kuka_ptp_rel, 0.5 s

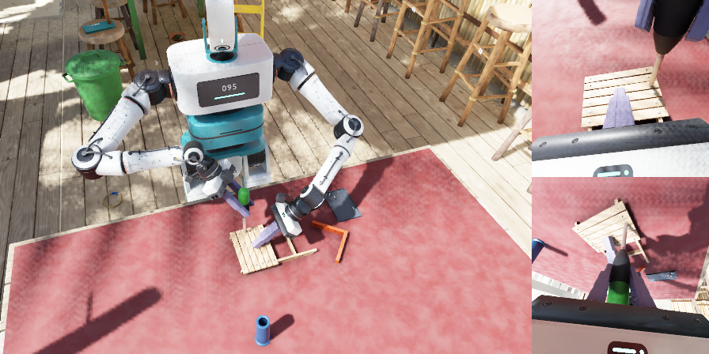R joints 68 47 -83 130 53 -58 33, 414 -24 164, 37 52 -77, -82 57 0, 35. L joints 55 32 -79 83 100 -47 122, 476 -13 40, 1 -72 -69, -100 0 -1, 0. Torso joints 372. Base. Camera 1231 -249 1186, -66 23 -72, 32 95 1

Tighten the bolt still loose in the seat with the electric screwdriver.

R: PTP_REL {A1 -0.25, A2 0.02, A3 -0.10, A4 0.15, A5 -0.41, A6 0.01, A7 0.19}
R: GRIP(0.0)
L: GRIP(0.6)
